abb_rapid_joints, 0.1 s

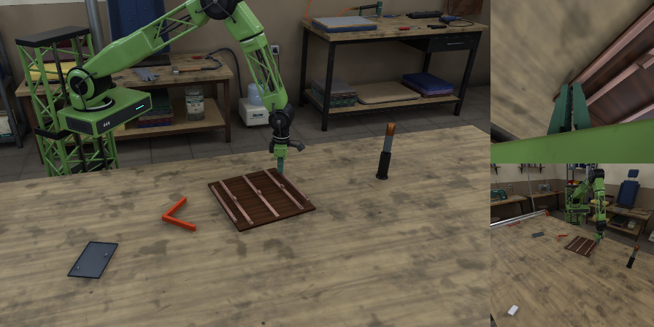R joints -11 56 101 0 22 171, 869 158 16, 1 0 -100, 35 -94 0, 6. Torso joints 700. Base. Camera 1416 -1149 874, -41 76 -50, 88 47 -1
MoveAbsJ [-11.1,56.4,100.7,-0.1,22.2,170.8], vmax, fine, tool0;
g_MoveTo 5.9;
Set_torso [700.0];
Set_base [0.0,0.0,0.0];

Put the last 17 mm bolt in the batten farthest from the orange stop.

MoveAbsJ [-11.1,56.5,100.6,0.0,22.2,170.8], vmax, fine, tool0;
g_MoveTo 0.1;
